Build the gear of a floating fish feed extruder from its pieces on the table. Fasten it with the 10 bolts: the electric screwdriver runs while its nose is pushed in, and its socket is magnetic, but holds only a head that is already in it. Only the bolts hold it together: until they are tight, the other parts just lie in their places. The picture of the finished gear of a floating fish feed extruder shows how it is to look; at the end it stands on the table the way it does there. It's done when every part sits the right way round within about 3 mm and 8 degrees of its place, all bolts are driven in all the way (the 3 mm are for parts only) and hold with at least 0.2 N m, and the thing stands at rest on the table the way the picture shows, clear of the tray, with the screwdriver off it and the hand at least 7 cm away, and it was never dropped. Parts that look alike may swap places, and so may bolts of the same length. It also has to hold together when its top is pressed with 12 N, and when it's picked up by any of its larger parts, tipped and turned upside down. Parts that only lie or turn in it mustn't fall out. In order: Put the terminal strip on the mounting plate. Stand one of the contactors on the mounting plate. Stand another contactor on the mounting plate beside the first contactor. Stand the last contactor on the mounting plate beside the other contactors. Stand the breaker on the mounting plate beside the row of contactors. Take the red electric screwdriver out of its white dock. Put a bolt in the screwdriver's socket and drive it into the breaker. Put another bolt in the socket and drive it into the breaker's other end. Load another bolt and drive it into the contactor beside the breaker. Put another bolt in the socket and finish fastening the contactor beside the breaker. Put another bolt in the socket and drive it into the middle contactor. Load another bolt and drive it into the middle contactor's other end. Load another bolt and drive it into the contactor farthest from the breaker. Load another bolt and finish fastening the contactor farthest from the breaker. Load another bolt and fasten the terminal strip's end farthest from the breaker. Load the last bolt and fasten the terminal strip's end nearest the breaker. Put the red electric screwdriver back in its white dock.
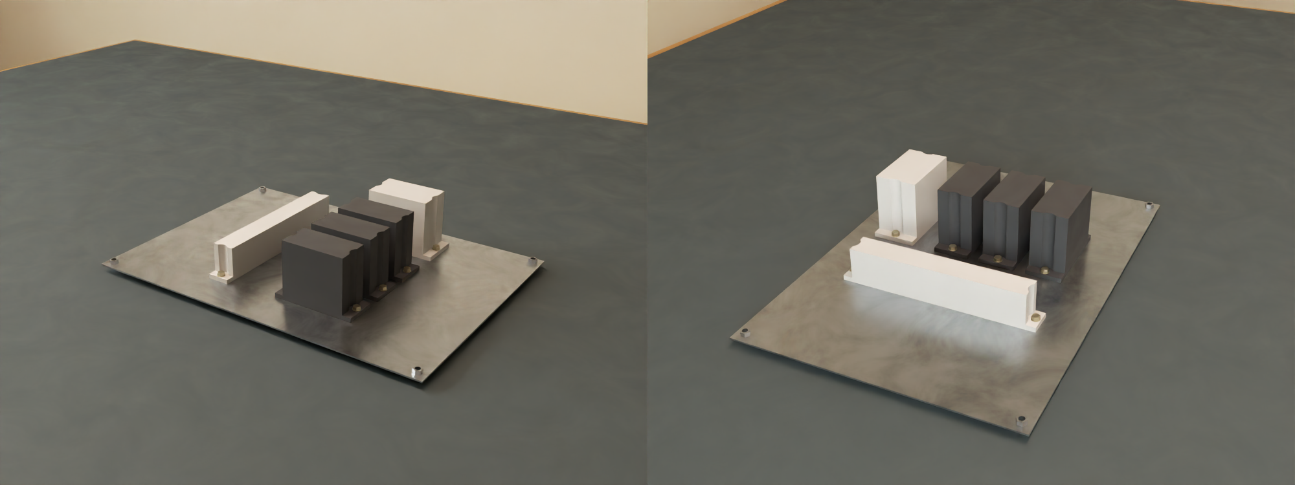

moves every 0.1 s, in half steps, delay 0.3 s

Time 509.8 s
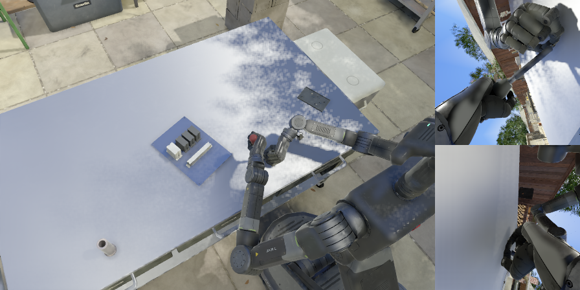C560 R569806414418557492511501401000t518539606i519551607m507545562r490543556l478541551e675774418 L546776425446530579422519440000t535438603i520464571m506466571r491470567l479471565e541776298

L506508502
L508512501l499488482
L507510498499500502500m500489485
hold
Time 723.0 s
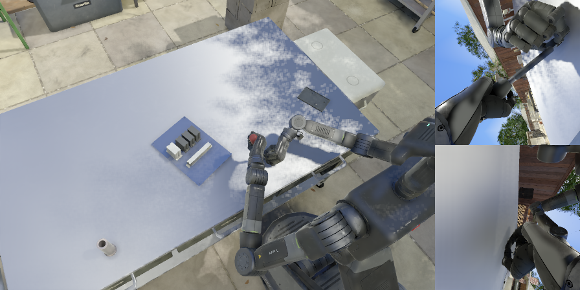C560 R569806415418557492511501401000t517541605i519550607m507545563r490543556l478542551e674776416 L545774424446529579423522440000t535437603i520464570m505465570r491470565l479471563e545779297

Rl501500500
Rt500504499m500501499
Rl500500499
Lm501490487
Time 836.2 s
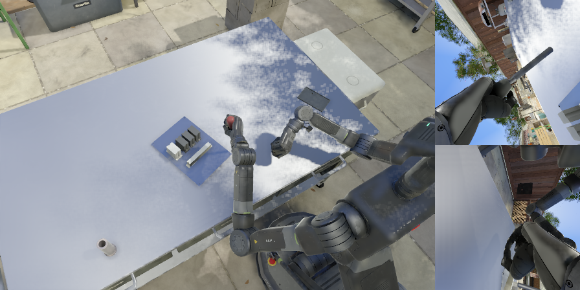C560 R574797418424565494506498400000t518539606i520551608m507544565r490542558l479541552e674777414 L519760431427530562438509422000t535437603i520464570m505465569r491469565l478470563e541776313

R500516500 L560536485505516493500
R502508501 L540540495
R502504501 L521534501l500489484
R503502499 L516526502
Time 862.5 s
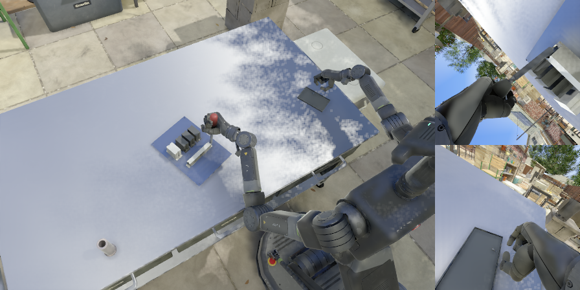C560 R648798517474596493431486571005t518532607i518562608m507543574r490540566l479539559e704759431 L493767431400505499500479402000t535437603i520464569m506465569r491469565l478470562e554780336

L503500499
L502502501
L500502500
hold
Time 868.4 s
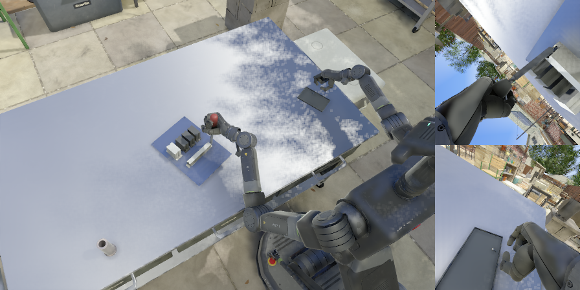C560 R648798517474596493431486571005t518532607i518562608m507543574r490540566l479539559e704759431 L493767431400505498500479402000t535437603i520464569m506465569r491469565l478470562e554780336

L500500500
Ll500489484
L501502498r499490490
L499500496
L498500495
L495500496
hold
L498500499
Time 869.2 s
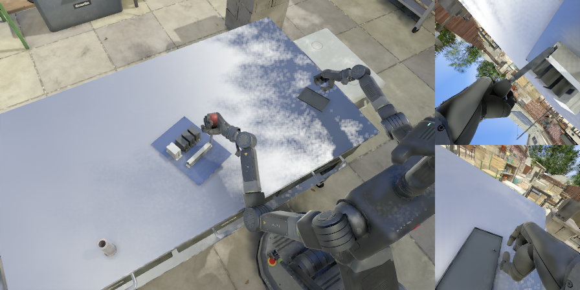C560 R648798517474596493431486571005t518532607i518562608m507543574r490540566l479539559e704759431 L493767431400505499500480402000t535437603i520464569m506465569r491469565l478470562e554780336

L502500501
hold
L503502497m499489489
L502502494
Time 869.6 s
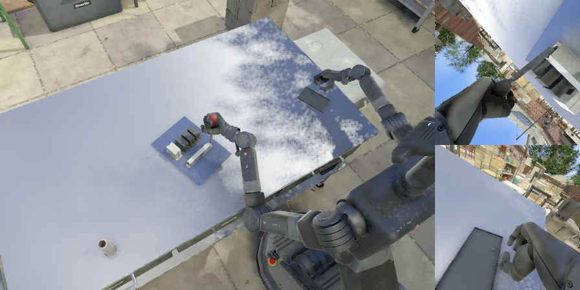C560 R648798517474596493431486571005t518532607i518562608m507543574r490540566l479539559e704759431 L493767431400506498500480402000t535437603i520464569m506465569r491469565l478470562e554780336

L498502493
L496502494
L495502496m500489490
L494502500
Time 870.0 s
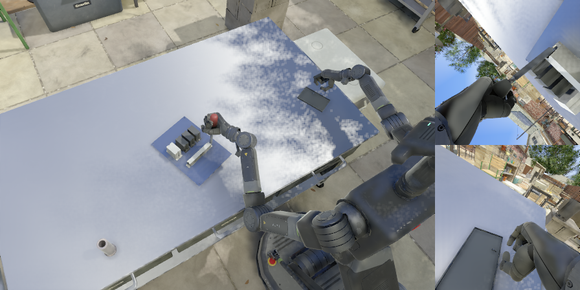C560 R648798517474596493431486571005t518532607i518562608m507543574r490540566l479539559e704759431 L493767431400505499500480402000t535437603i520464569m505465569r491469565l478470562e554780336

L496502501
L499500502
L503502499
L504502495
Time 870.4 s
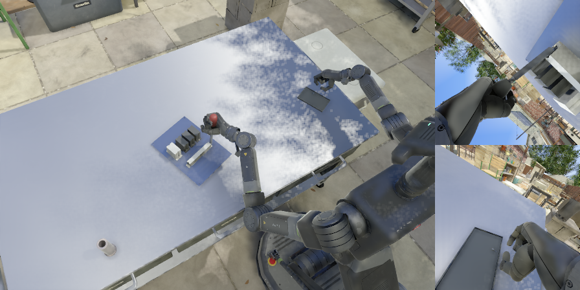C560 R648798517474596493431486571005t518532607i518562608m507543574r490540566l479539559e704759431 L493767431400506499500480402000t535437603i520464569m505465569r491469565l478470562e554780336

Lr499489491
hold
hold
hold
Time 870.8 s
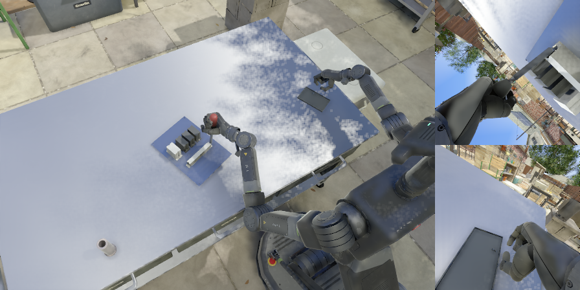C560 R648798517474596493431486571005t518532607i518562608m507543574r490540566l479539559e704759431 L493767431400505499500480402000t535437603i520464569m505465569r491469565l478470562e554780336

hold
hold
hold
hold
hold
hold
hold
Lr499490490
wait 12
Li500492487l499489485
hold
hold
hold
hold
hold
hold
hold
hold
Li501493487
Lm500488490l500489484
hold
hold
hold
Lr499489491
hold
hold
hold
hold
hold
hold
hold
hold
hold
hold
L499496497
L499494496
Lm500489490r499490490
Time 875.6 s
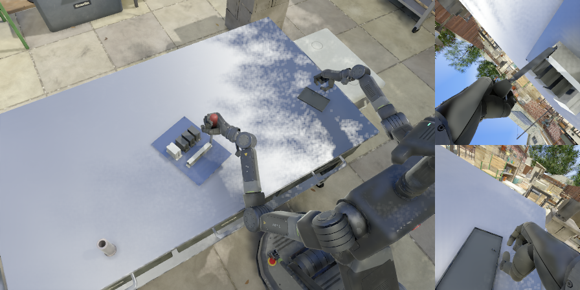C560 R648798517474596493431486571005t518532607i518562608m507543574r490540566l479539559e704759431 L493767431400505499500480402000t535437603i520464569m506465569r491469565l478470562e554780336

L501498496
L499500497
L499502497
L500502500
hold
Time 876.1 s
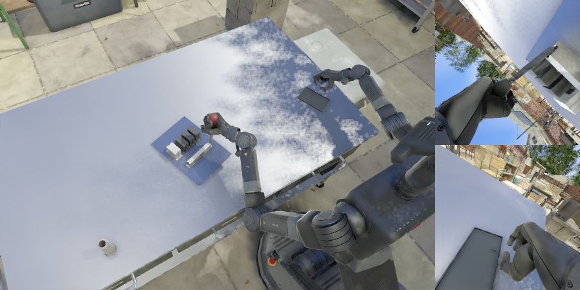C560 R648798517474596493431486571005t518532607i518562608m507543574r490540566l479539559e704759431 L493766430400505498501480402000t535437603i520464569m506465569r491469565l478470562e554780336

L498502499
L496502499
L495502496
L498500493
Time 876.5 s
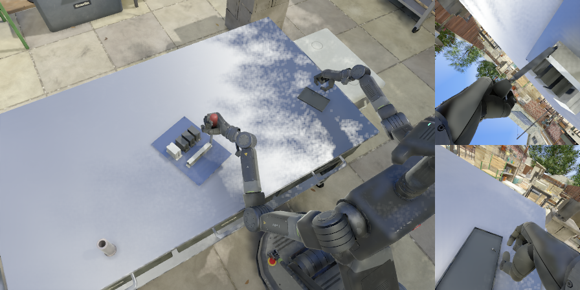C560 R648798517474596493431486571005t518532607i518562608m507543574r490540566l479539559e704759431 L493767431400505498500480402000t535437603i520464569m506465569r491469565l478470562e554780336

L501500492
L504502495i501493487
L504502499m499489490
L501502503
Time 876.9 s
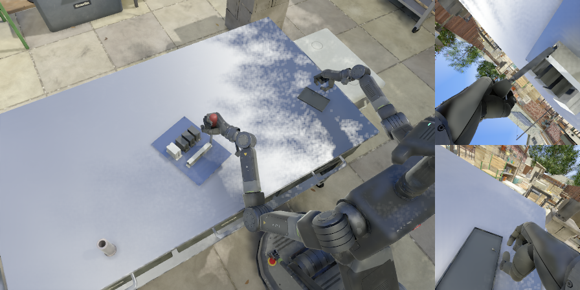C560 R648798517474596493431486571005t518532607i518562608m507543574r490540566l479539559e704759431 L493767431400506499500480402000t535437603i520464569m506465569r491469565l478470562e554780336

L497502503
L493504502r498490491
L492502497
L494502492
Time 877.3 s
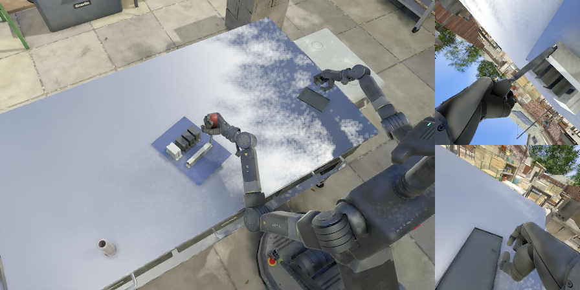C560 R648798517474596493431486571005t518532607i518562608m507543574r490540566l479539559e704759431 L493767431400505498501480402000t535437603i520464569m505465569r491469565l478470562e554780336

L500500489
L503502491
L505502493m500489490
L505502498
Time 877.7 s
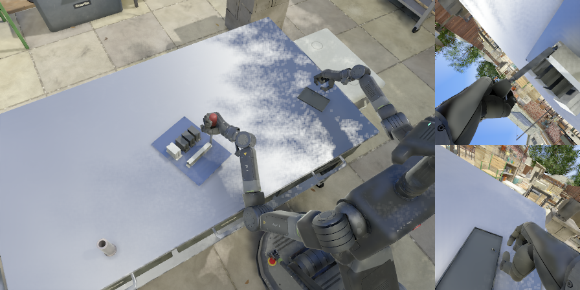C560 R648798517474596493431486571005t518532607i518562608m507543574r490540566l479539559e704759431 L493767431400506499500480402000t535437603i520464569m505465569r491469565l478470562e554780336

L502504501
Ll499489485
L498504499r499489490
hold
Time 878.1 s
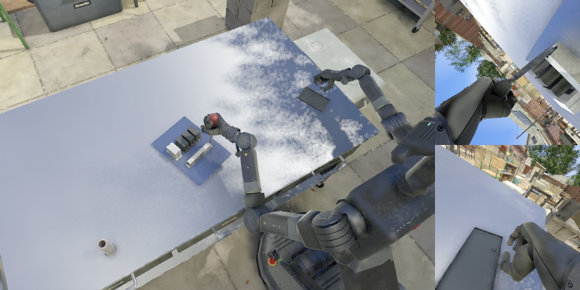C560 R648798517474596493431486571005t518532607i518562608m507543574r490540566l479539559e704759431 L493767430400505498501480402000t535437603i520464569m505465569r491469565l478470562e554780336

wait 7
Lr499489490
Ll500489485
hold
Lm500489490
hold
hold
hold
hold
hold
hold
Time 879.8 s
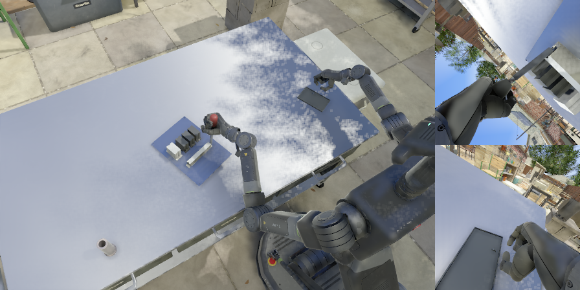C560 R648798517474596493431486571005t518532607i518562608m507543574r490540566l479539559e704759431 L493767430400505499500479402000t535437603i520464569m505465569r491469565l478470562e554780336

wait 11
Li501492488
hold
hold
hold
hold
hold
hold
hold
hold
hold
hold
Li501493487
hold
hold
hold
hold
hold
hold
hold
L501500498
L499496497
L498494499
L498498499
L499500497r499489490
hold
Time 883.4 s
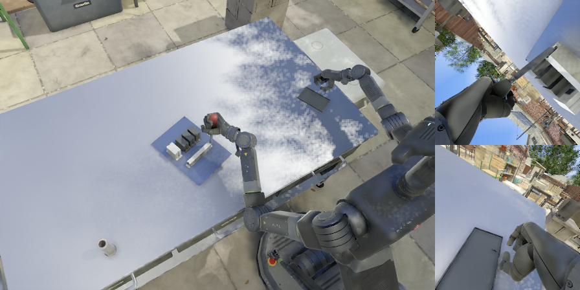C560 R648798517474596493431486571005t518532607i518562608m507543574r490540566l479539559e704759431 L493767431400505499500479402000t535437603i520464569m506465569r491469565l478470562e554780336

L499502497
L500502500
hold
L501502496
L500502494i500493487
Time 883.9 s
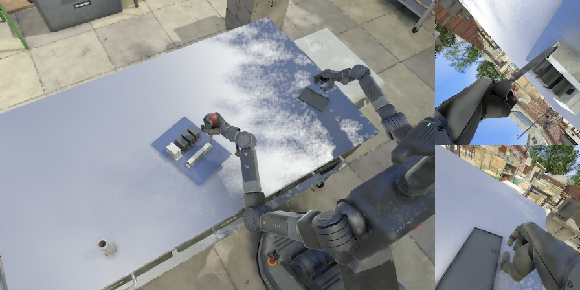C560 R648798517474596493431486571005t518532607i518562608m507543574r490540566l479539559e704759431 L493767431400505499500479402000t535437603i520464569m506465569r491469565l478470562e554780336

L496502492
L495502496
L494502500
L497502503
L501502503
